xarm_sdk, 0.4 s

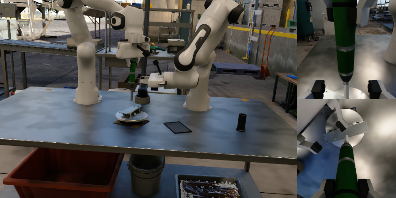R 402 -24 1079, -1 -1 -100, 76 -65 0, 30. L 400 29 999, 0 -100 -3, -100 0 0, 56. Camera 1883 150 1309, -96 -6 -27, -7 100 4
right.set_servo_cartesian([401.9, -24.1, 1079.5, 180.0, 0.8, 49.6])
right.set_gripper_position(315)
left.set_servo_cartesian([399.8, 29.4, 999.5, -175.1, -88.1, -95.0])
left.set_gripper_position(597)

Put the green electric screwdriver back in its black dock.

right.set_servo_cartesian([402.0, -24.1, 1080.3, 180.0, 0.8, 49.6])
right.set_gripper_position(3)
left.set_servo_cartesian([399.5, -16.7, 997.7, -195.7, -88.5, -74.4])
